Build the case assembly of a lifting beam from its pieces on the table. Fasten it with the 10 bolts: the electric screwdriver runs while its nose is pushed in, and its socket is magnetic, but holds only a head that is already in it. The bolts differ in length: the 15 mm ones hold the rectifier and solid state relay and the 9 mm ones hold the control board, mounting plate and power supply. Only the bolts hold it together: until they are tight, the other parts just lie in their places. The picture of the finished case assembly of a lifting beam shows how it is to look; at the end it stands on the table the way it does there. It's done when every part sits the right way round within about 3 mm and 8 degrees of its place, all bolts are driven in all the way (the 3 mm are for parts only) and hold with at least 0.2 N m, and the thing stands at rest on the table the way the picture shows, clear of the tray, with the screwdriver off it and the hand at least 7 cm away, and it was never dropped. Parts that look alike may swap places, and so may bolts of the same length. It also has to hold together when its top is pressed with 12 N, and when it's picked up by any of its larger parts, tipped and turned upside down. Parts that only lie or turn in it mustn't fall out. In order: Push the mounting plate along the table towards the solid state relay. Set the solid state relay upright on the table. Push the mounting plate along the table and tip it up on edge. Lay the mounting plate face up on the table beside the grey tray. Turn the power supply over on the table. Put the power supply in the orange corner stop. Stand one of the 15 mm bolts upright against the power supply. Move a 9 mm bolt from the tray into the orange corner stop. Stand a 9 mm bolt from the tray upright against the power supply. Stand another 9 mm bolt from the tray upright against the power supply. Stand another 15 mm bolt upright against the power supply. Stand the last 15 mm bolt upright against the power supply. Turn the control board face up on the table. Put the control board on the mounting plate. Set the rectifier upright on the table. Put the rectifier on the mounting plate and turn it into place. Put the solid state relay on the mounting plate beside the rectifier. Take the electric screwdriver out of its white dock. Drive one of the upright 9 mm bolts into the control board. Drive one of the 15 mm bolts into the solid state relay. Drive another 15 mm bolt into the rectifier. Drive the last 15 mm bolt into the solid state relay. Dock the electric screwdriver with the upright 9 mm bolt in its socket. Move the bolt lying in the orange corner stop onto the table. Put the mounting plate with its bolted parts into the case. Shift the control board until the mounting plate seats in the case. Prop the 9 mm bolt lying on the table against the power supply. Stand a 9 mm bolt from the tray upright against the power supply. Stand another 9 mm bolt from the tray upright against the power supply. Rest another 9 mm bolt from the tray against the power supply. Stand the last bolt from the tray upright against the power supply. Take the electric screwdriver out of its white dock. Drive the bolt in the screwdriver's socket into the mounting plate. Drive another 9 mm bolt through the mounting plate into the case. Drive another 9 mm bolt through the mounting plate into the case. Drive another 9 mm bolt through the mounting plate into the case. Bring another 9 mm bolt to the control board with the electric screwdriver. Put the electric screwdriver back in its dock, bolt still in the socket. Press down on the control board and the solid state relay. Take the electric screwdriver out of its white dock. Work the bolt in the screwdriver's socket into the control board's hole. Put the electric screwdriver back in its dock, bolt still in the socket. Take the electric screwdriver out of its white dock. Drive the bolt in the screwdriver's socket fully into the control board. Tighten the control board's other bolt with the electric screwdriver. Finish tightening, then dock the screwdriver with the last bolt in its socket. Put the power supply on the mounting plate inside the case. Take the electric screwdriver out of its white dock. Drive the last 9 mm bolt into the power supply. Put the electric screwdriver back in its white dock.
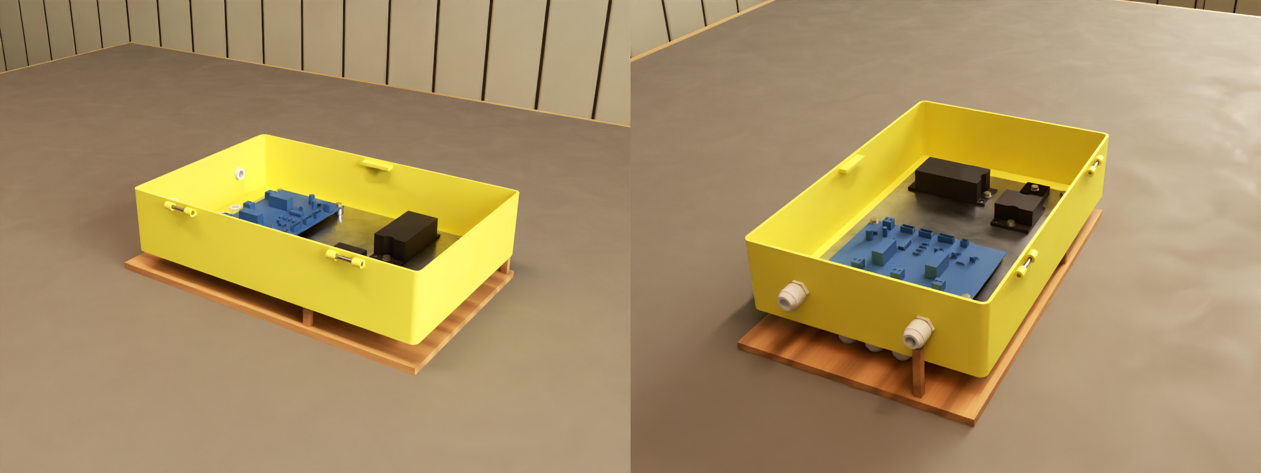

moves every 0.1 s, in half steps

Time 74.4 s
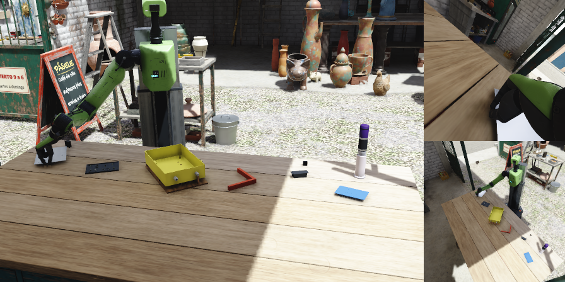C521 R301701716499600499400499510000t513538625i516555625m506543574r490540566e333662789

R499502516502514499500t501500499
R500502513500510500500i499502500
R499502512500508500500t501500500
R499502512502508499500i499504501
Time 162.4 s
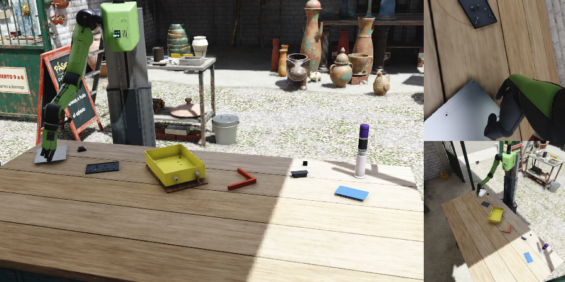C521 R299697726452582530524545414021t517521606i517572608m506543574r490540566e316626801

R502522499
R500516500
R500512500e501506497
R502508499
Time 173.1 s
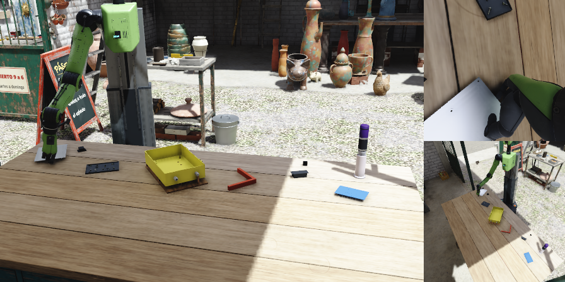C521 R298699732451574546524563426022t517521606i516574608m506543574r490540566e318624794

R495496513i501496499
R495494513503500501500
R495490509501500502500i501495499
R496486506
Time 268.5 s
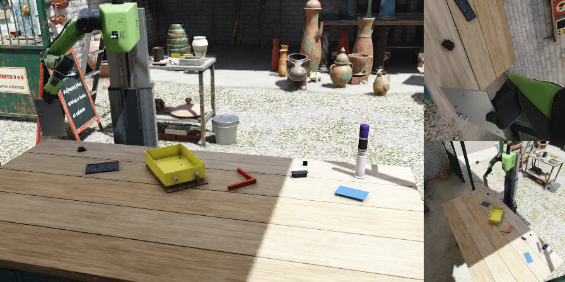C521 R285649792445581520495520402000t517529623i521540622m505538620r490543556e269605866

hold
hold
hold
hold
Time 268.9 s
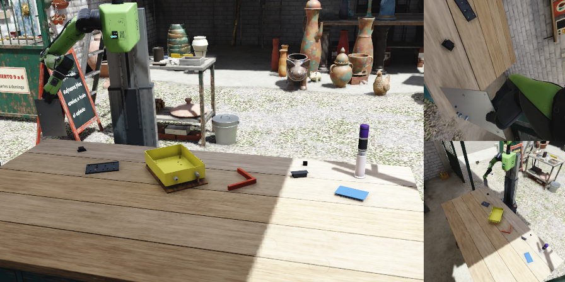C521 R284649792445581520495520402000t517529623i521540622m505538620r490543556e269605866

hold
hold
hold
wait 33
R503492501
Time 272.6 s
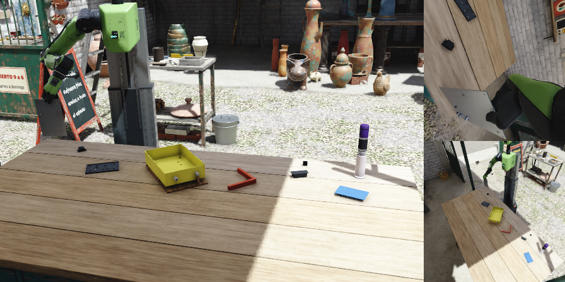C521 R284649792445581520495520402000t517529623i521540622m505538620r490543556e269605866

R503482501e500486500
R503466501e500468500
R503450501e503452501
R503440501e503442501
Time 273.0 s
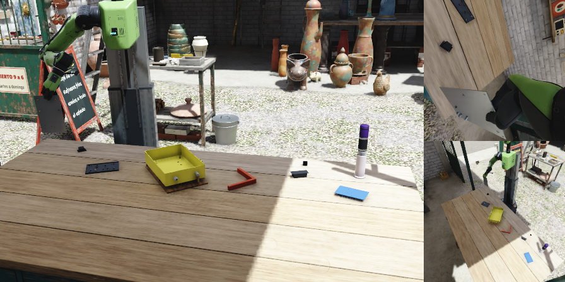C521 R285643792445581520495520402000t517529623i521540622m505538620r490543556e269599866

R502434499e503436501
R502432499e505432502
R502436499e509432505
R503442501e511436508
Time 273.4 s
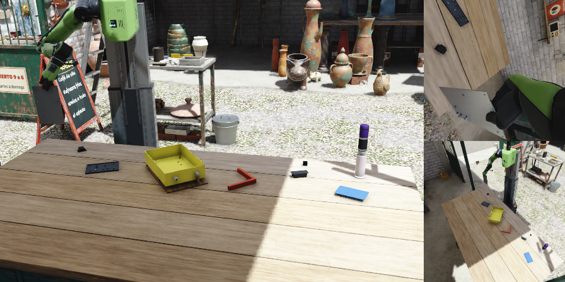C521 R285631792444581519494519402000t517529623i521540622m505538620r490543556e268588865

R503452501e511444510
R503468501e511458510
R503486501
Rm498488490
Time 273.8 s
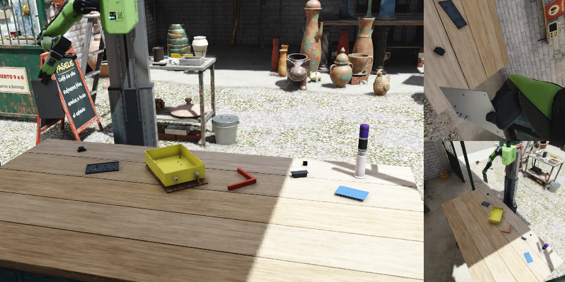C521 R285624792445581520494520402000t517529623i521540622m505538620r490543556e269580865

hold
hold
hold
R503496501
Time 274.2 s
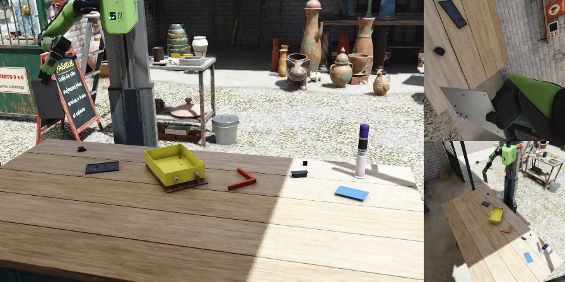C521 R285624792445581520494520402000t517529623i521540622m505538620r490543556e269581865

hold
hold
B500500501
R504498498502498499500 B500500502
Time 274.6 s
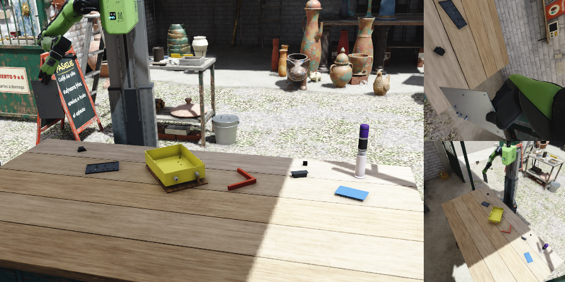C521 R285624792445581520495520402000t517529623i521540622m505538620r490543556e269581865

B500500504
R505496497 B500500505
B500500505
R504496498 B500500505
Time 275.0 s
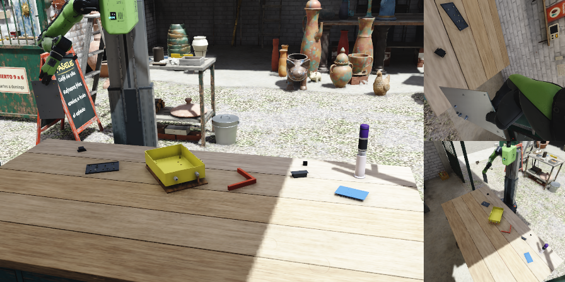C521 R286624790444581519497520402000t517529623i521540622m505538620r490543556e270582864

R504498498 B500500506
R504498498 B500500508
R504496498500498500500 B500500508
R504496498 B500500509
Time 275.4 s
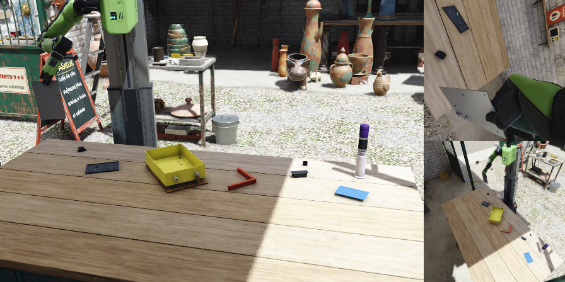C521 R288624788444581517499520402000t517529623i521540622m505538620r490543556e270583862

B500500509
R504498498 B500500510
R504498498502498499500 B500500511
R505498497 B500500512
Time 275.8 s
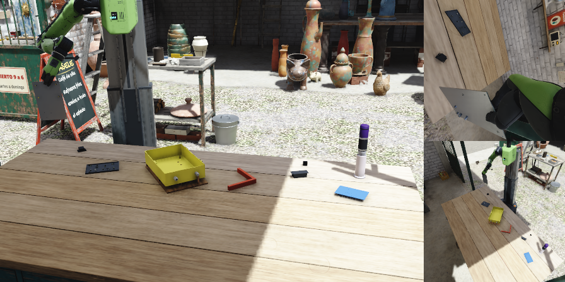C521 R290624785443581515503520402000t517529623i521540622m505538620r490543556e271583859

B500500513
R504496500 B500500513
R504496498 B500500514
B500500514
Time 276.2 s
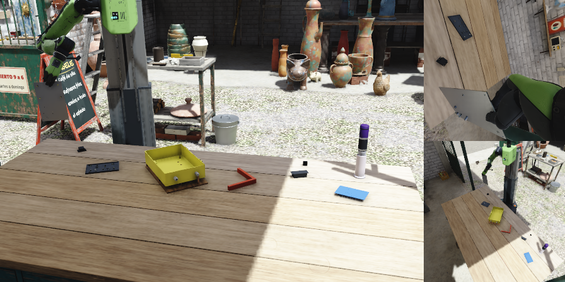C521 R294624781443581513507520402000t517529623i521540622m505538620r490543556e272584854

R504498498 B500500515
B500500516
R504496498 B500500517
R504496500500498500500 B500500517
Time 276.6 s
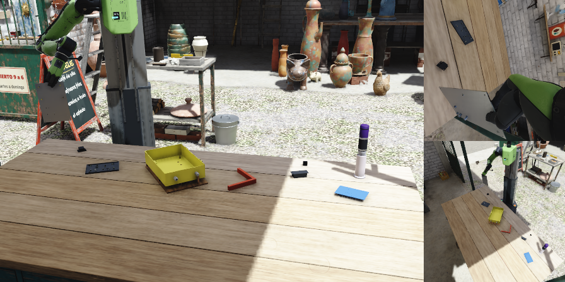C521 R298624777442581510512520403000t517529623i521540622m505538620r490543556e273585850

R504496500 B500500518
R504498500 B500500518
R504498498 B500500519
R504498498502500499500 B500500520
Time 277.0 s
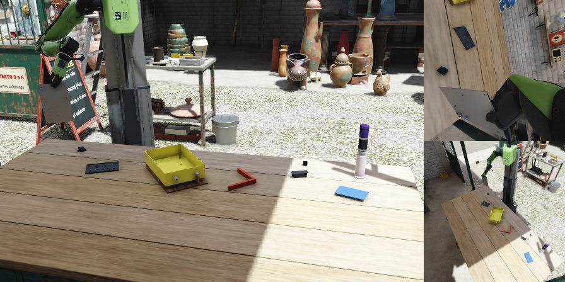C521 R303624773442581507518520404000t517529623i521540622m505538620r490543556e274586844

R504496500 B500500521
R504496500502498499500 B500500521
Rt498530488 B500500521
R503498501 B500500521
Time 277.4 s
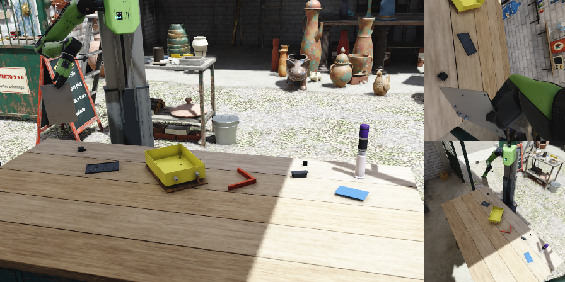C521 R309624768442581503524521405000t517528623i521540622m505538620r490543556e276586838

R503498501 B500500522
R504498500 B500500523
B500500523
R504496498 B500500523
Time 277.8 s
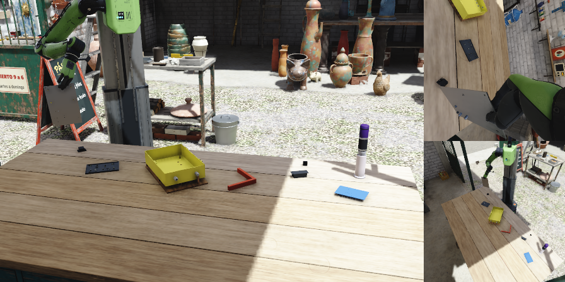C521 R316624764442581499530521407000t517528624i521540622m505538620r490543556e278587832

B500500524
B500500525
R504498500 B500500525
R504498500500498500500 B500500525
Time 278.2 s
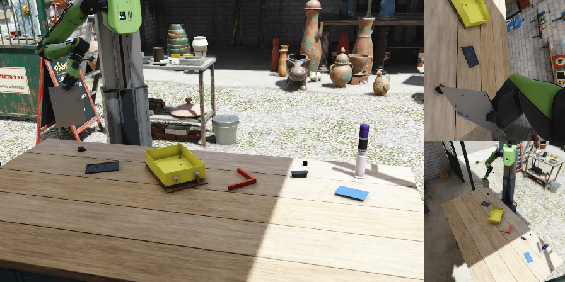C521 R323624760442581495537521409000t517528624i521540622m505538620r490543556e281587825

B500500525
B500500525
Rt499530488 B500500526
R503496501 B500500526
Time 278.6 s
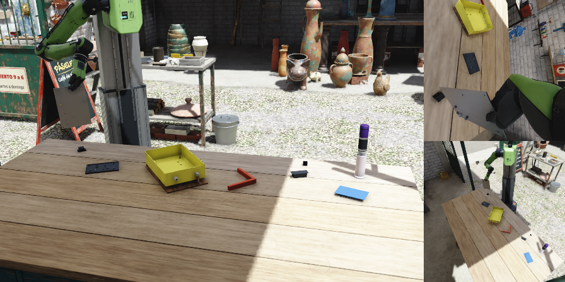C521 R330624757443581491543520412000t517528624i521540622m505538620r490543556e284587818

B500500526
B500500526
B500500527
R504498503 B500500527
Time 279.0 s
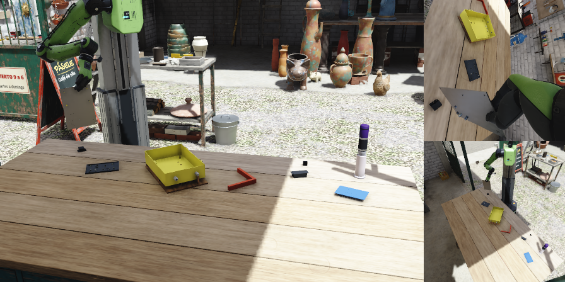C521 R339624753444581486551520416000t517528624i521540622m505538620r490543556e288587811

B500500527
B500500526
B500500527
B500500527
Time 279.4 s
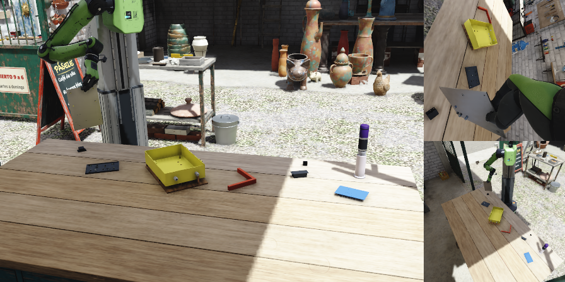C521 R348624751445581482557521420000t517528624i521540622m505538620r490543556e292588805

B500500527
B500500526
B500500527
B500500527
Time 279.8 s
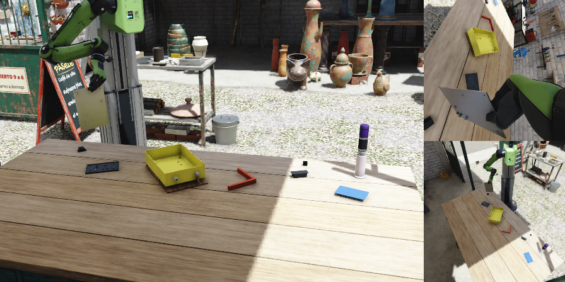C521 R357624749447581477563521425000t517528624i521540622m505538620r490543556e297588799

B500500527
B500500526
R501498502 B500500526
B500500526
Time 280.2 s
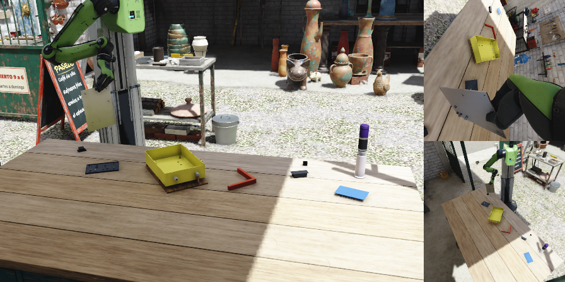C521 R366624748448581473568521430000t517528624i521540622m505538620r490543556e302588793

B500500526
B500500526
B500500525
B500500525
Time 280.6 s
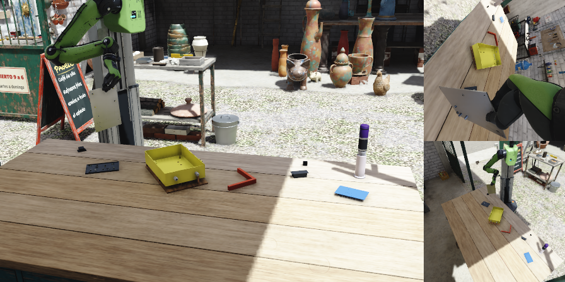C521 R374624747450581470573521435000t517528624i521540622m505538620r490543556e307588788

R499496503 B500500525
B500500525
B500500524
R501498502 B500500524
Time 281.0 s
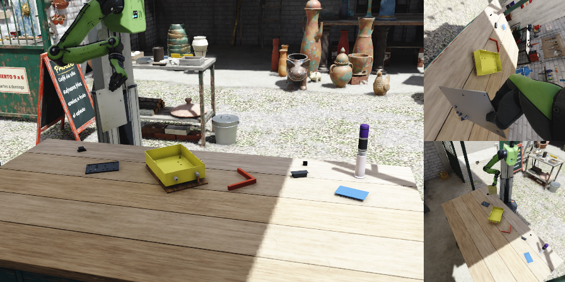C521 R382624747453581466578520441000t517528624i521540622m505538620r490543556e313587783

R499498503 B500500523
B500500523
R499498503 B500500522
B500500522
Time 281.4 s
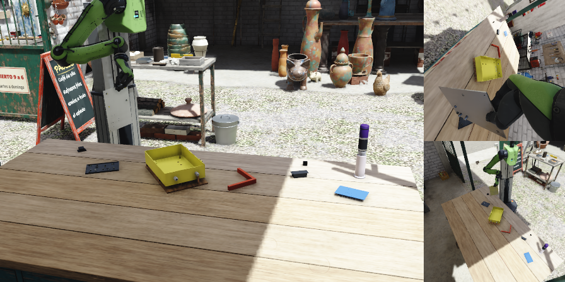C521 R389624748455581463582520446000t517528624i521540622m505538620r490543556e318587779

B500500522
R499498503 B500500521
B500500521
R499496503500502500500 B500500520
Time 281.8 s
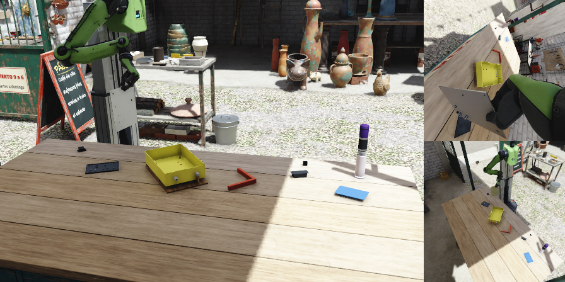C521 R395624749457581461584520450000t517528624i521540622m505538620r490543556e323586775

R499496503 B500500519
R498498501 B500500519
R496498502 B500500518
B500500518
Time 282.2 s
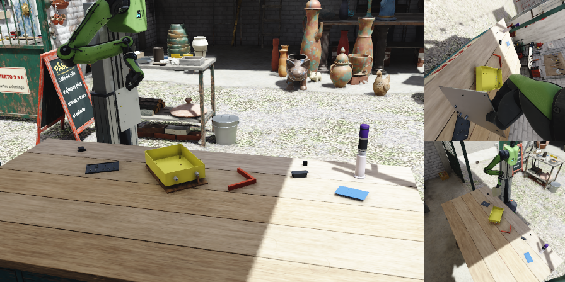C521 R401624750459581458587520455000t517528624i521540622m505538620r490543556e327586772

B500500517
R499498503 B500500516
R499498503501502502500 B500500515
R496498502 B500500515
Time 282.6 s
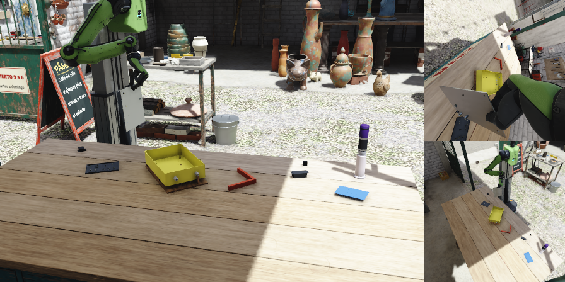C521 R406624752461581457588521458000t517528624i521540622m505538620r490543556e331585770

B500500515
B500500514
R499498503 B500500513
R498498501 B500500512
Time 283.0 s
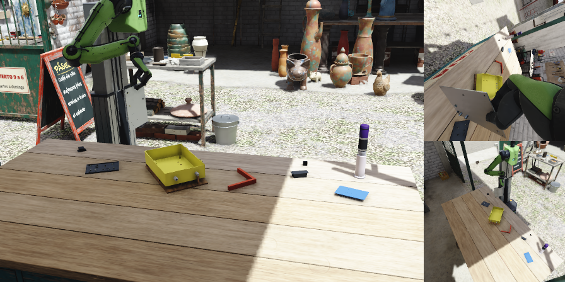C521 R410624753462581455590521461000t517528624i521540622m505538620r490543556e335585768

R496496502 B500500511
R496496502 B500500511
R496498502502502499500 B500500510
B500500509
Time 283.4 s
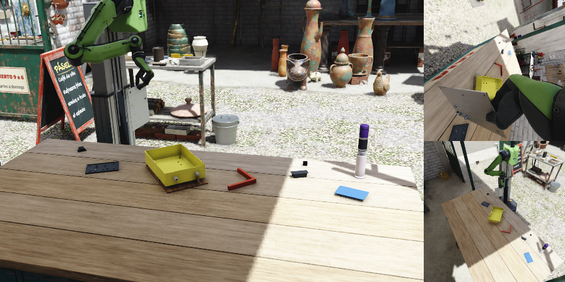C521 R412624754464581454591520463000t517528624i521540622m505538620r490543556e337584765

R498498501 B500500508
R496496502501500502500i493483489 B500500508
B500500507
R496498502 B500500506
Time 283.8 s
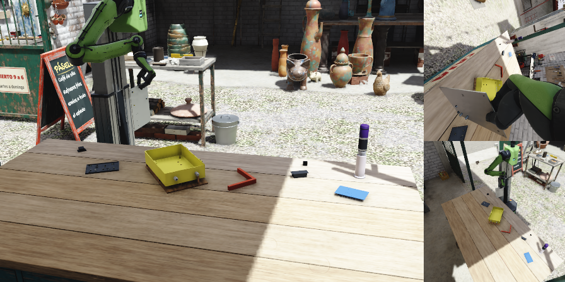C521 R414624755464581454591520465000t517528624i521539621m505538620r490543556e339583764

Ri493484489 B500500505
R496498502500502500500 B500500504
Rm498488489 B500500503
R498496501 B500500502
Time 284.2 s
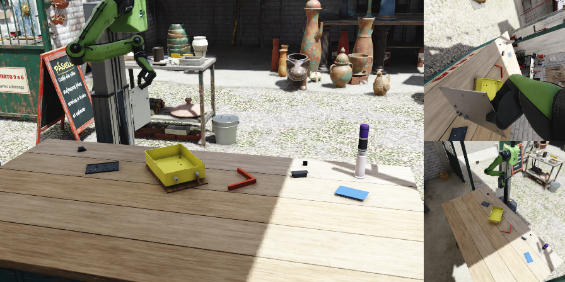C521 R415624755464581454592520465000t517528624i521540621m505538620r490543556e340582763

R498498501 B500500502
R496498502m498488490
R496498502
R496498502
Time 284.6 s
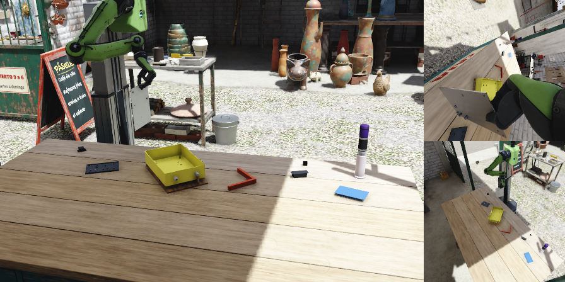C521 R415624755465581453592520465000t517528624i521539621m505538620r490543556e340581762

B501500500
hold
B502500500
B502500499
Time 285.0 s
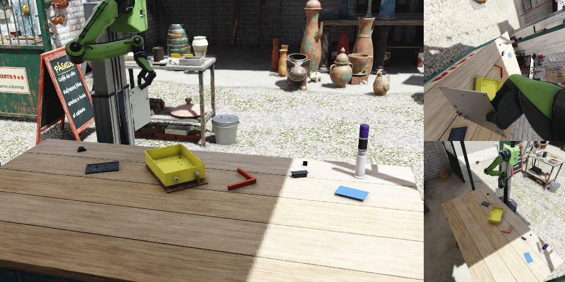C521 R415624754465581453592520465000t517528624i521540621m505538620r490543556e340581762

B503500499
B503500500
B503500500
B503500500
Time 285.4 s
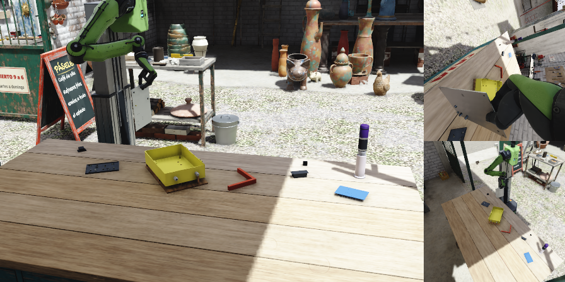C521 R416624754465581453592520465000t517528624i521540621m505538620r490543556e341581762

B504500500
B505500500
B505500500
B505500500
